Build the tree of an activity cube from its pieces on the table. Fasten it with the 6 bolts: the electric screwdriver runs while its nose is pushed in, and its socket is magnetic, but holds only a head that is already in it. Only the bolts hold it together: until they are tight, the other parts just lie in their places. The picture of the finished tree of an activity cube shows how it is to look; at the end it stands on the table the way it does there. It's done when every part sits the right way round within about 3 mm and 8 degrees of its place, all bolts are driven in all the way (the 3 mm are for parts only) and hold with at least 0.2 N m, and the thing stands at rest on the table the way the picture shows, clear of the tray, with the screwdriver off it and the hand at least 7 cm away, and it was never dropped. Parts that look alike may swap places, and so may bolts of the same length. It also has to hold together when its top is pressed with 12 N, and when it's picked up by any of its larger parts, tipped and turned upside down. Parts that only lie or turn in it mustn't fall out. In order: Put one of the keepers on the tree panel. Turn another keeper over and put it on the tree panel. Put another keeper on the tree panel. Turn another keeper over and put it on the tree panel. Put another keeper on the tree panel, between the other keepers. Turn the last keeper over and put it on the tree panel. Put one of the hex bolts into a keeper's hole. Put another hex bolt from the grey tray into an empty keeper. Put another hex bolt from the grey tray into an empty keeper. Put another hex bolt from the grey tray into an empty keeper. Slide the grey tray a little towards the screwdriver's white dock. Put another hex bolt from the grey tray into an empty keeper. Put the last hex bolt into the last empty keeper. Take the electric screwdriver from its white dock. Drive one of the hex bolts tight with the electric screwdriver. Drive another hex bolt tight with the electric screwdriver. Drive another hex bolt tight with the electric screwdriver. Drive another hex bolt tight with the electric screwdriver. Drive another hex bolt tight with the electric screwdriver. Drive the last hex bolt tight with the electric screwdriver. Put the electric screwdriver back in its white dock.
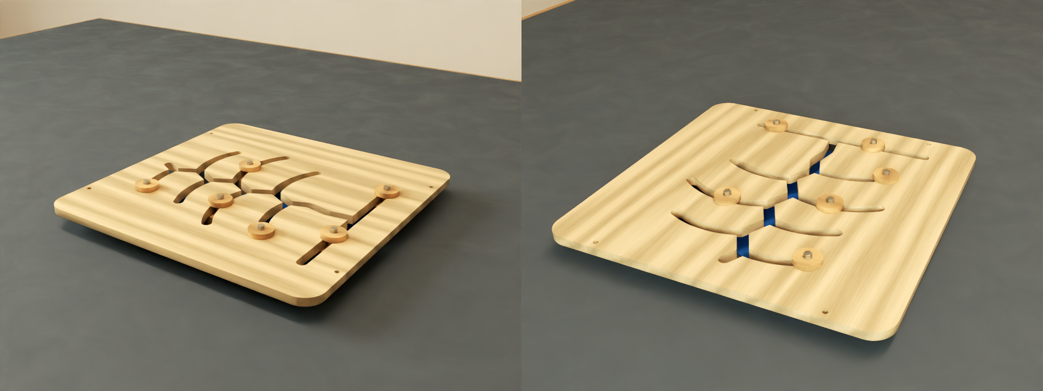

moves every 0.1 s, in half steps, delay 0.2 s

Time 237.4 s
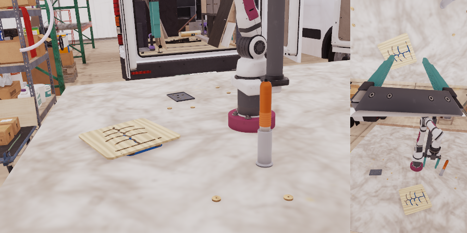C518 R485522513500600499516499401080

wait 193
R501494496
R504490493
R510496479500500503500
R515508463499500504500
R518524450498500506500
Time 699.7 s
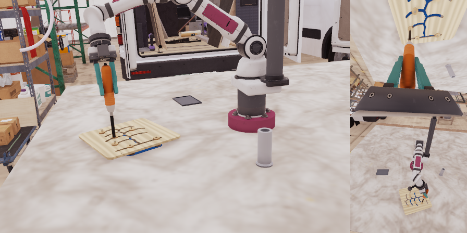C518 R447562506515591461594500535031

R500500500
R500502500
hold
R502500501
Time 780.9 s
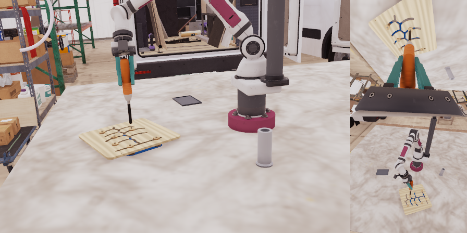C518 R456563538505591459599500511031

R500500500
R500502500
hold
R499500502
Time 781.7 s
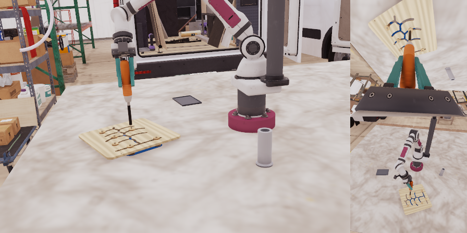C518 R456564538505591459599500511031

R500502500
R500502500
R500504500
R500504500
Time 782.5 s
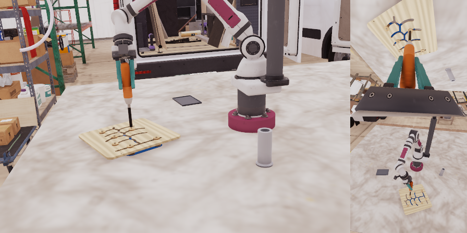C518 R456566538505591459599500511031

R500506500
R499498502
hold
hold
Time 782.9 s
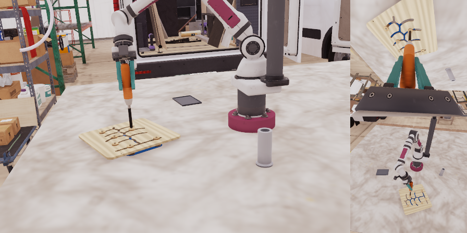C518 R456567538505591458599499511031

hold
hold
hold
R502500501
hold
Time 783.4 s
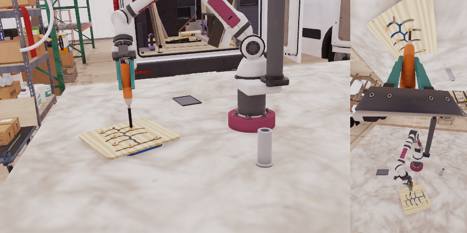C518 R456567538505591459599499511031

hold
hold
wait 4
R500496500
R500494500
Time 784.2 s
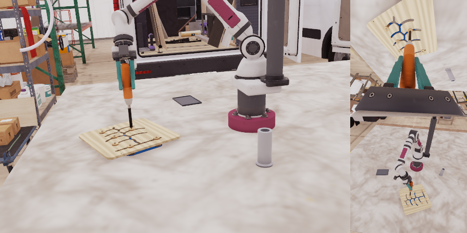C518 R456567538505591458599500511031

R500492500
hold
R500500500
R500504500
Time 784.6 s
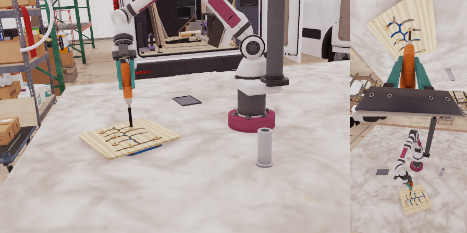C518 R456566538505591459599500511031

R500506500
hold
hold
hold
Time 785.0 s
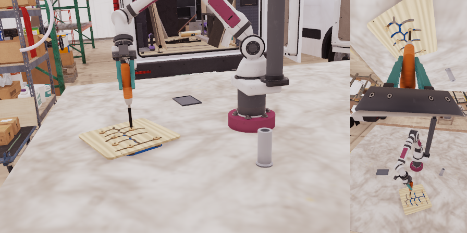C518 R456566538505591459599500511031

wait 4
R501500498
R500496500
R500494500
R500494497
R500498497
R501502498
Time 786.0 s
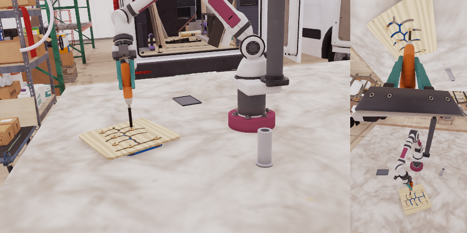C518 R456566538505591459599500511031

R502504501
R500502500
R500502500
hold
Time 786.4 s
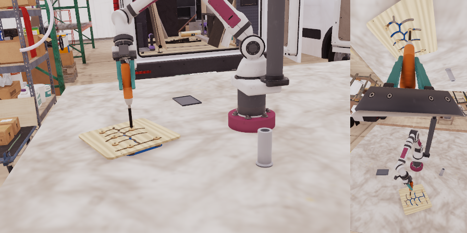C518 R456567538505591459599500511031

hold
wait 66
R500504500
R500506500
R500508500
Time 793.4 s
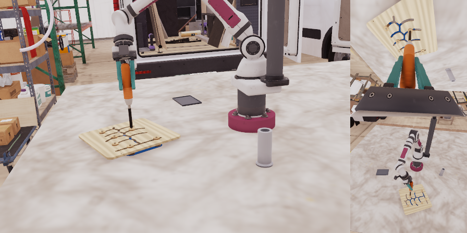C518 R456567538505591459599500511031

hold
R500506500
hold
R500508500
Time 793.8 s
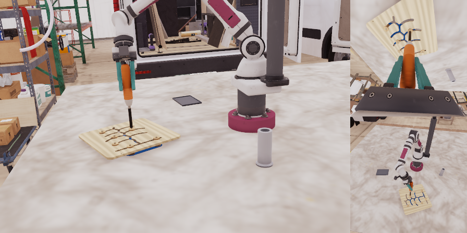C518 R456567538505591459599500511031

hold
hold
hold
R501508498
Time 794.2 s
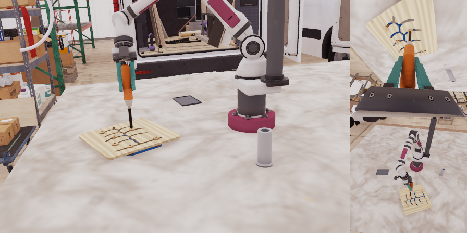C518 R456568538505591459599500511031

hold
R500506500
R500506500
hold
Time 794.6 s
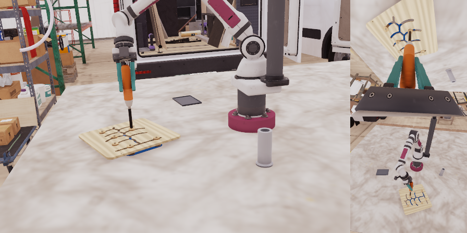C518 R456568538505591459599500511031

R500508500
hold
hold
hold
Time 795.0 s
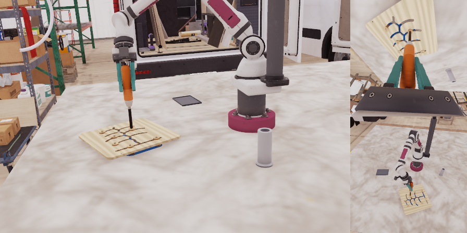C518 R456568538505591459599500511031

hold
R500508500
hold
hold
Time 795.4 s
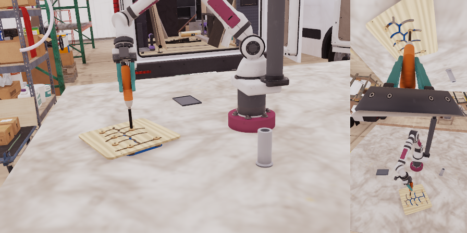C518 R456568538505591459599500511031

hold
hold
R501508498
hold
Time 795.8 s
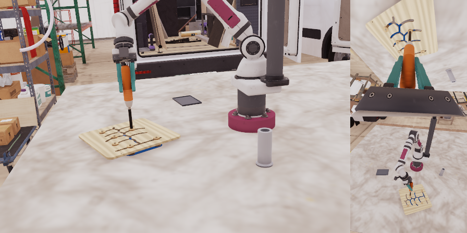C518 R456569538505591459599500511031

hold
hold
hold
R500508500
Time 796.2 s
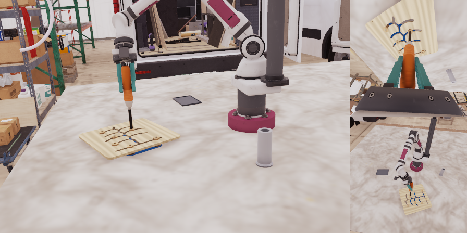C518 R456569538505591459599500511031

hold
hold
hold
hold
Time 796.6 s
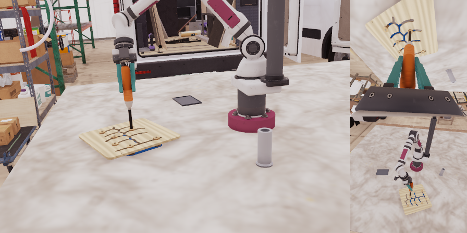C518 R456569538505591459599500511031

hold
hold
hold
hold
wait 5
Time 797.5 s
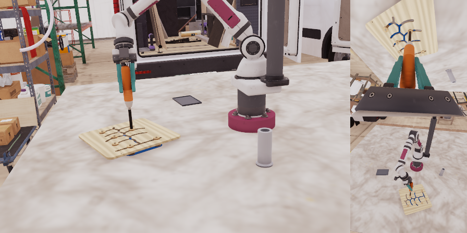C518 R456569538505591459599500511031

hold
hold
hold
hold
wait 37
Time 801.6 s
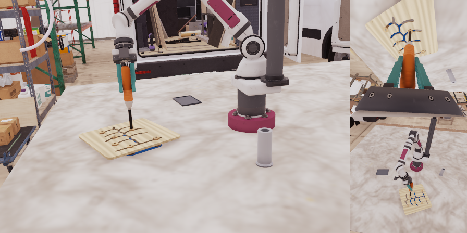C518 R456569538505591459599500511031

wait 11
R500496500
R501482498
R505468497
R512454492
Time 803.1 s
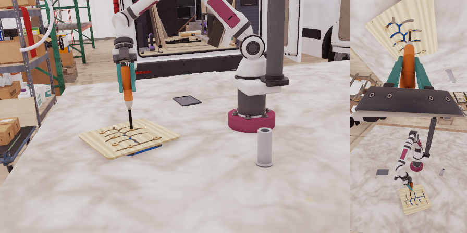C518 R456568538505591459599500511031

R524444484
R536440476
R548442467500498500500
R558448460500496500500
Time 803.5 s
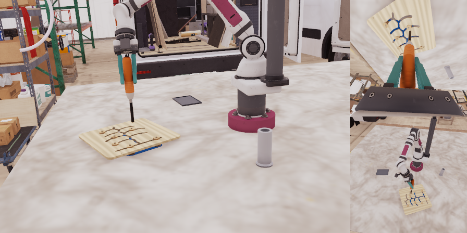C518 R460558535504591459599500511031

R564454455
R570458451498496499500
R571464450498494499500
R574468450
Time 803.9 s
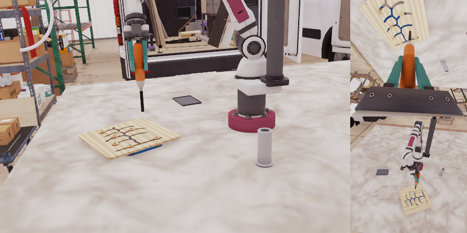C518 R473548527504592460599501512031

R574472450500496497500
R572474451
R572476451498496499500
R572478451497496497500
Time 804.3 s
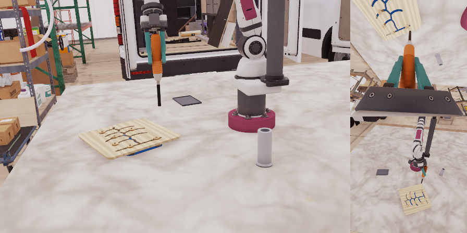C518 R491541514505592460599501515031

R574480450497496497500
R575482445498496499500
R576486447498496499500
R577488449500496497500
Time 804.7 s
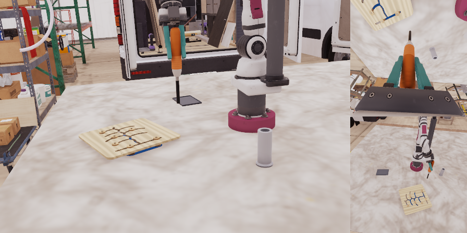C518 R505537505506591460599501517031

R575490451500496497500
R575490448498494499500
R574492447
R575494448497496497500
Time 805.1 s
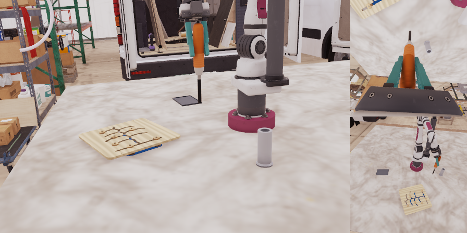C518 R521536494508592461598500520031

R577496449497496497500
R578500451497496497500
R578502448498496496500
R578506448500496497500
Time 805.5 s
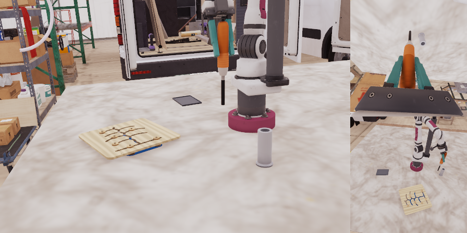C518 R537535483508592461598501522031

R577516449498496499500
R571528456497496497500
R549552470
R526574485
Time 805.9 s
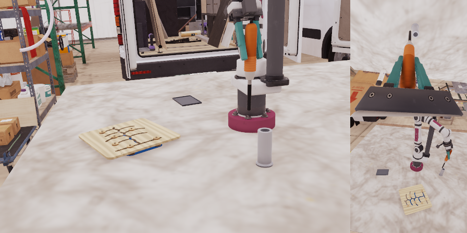C518 R553538472509592461597500525031

R510580498
R503576503
R499566502
R497558500
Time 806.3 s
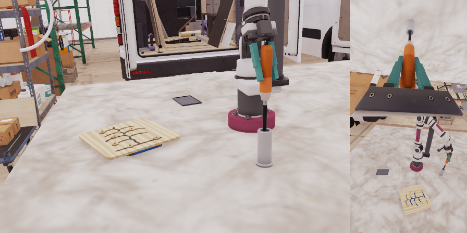C518 R558554469511591460597499525031

R497546500
R499536502
R499526502
R498516499
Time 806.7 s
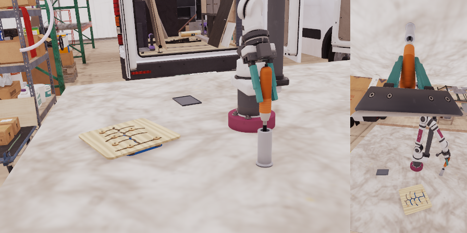C518 R558566469511591460597499525031

R498508499
hold
hold
hold
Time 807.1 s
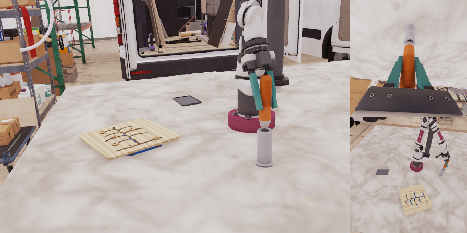C518 R558570469511591460597499525031

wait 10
R502500501
R502502501
R502504501
R500504500
R500504500
